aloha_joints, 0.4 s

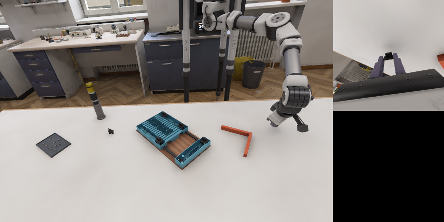R joints -42 94 121 62 73 95 -47, 747 209 48, -48 17 -86, 43 -81 -40, 26. Torso joints 660. Base. Camera 1367 -194 573, -81 -9 -58, -5 100 -8
[-0.741, 1.632, 2.114, 1.086, 1.281, 1.662, -0.825, 0.23, 0.660, 0.000, 0.000, 0.000]

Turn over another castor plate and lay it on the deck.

[-0.649, 1.710, 2.219, 1.239, 1.422, 1.565, -1.475, 0.00, 0.660, 0.000, 0.000, 0.000]
